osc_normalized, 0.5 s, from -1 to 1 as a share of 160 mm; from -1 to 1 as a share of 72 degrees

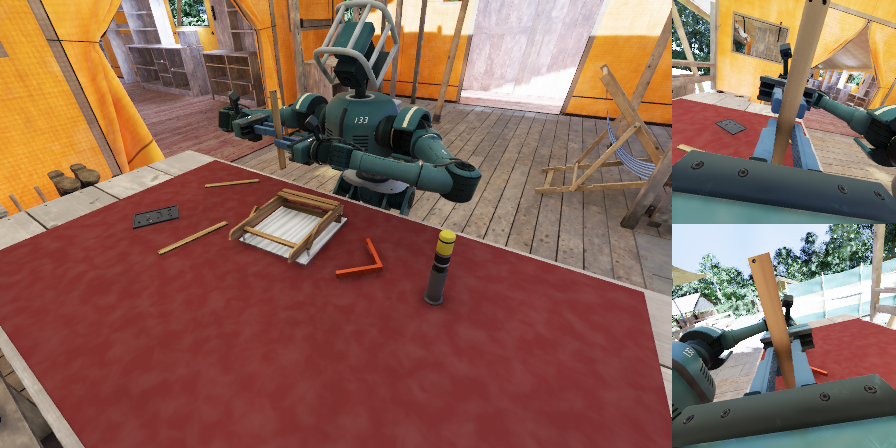R 382 -74 323, 0 100 0, 100 0 0, 21. L 382 -53 296, -1 -100 1, -100 1 0, 22. Base. Camera 996 571 598, -67 -48 -57, -57 82 -2

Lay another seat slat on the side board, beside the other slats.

[0.000, 0.000, 0.000, 0.000, 0.000, 0.000, 0.73, -0.004, 0.033, 0.000, 0.000, 0.000, 0.000, 0.42, 0.000, 0.000, 0.000]
